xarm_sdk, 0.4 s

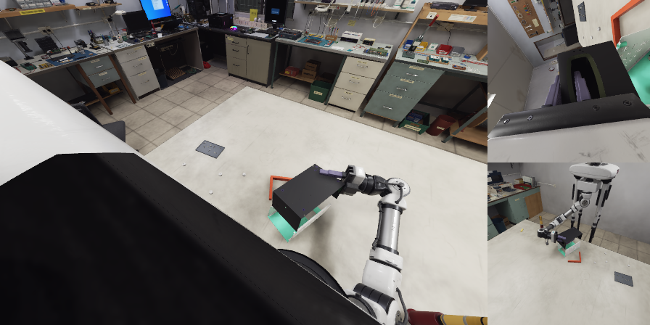R 701 13 201, -26 96 -10, -4 -12 -99, 22. Base. Head 35 50. Camera 234 44 709, 53 37 -77, 57 -82 0
arm.set_servo_cartesian([700.5, 13.4, 201.2, -95.9, 3.9, 14.5])
arm.set_gripper_position(173)
base.move(0.0, 0.0, 0.0)
head.move(35.0, 49.9)

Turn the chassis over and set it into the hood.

arm.set_servo_cartesian([700.2, 12.8, 195.3, -95.1, 4.7, 14.5])
arm.set_gripper_position(0)
base.move(0.0, -0.2, 0.0)
head.move(34.9, 50.0)
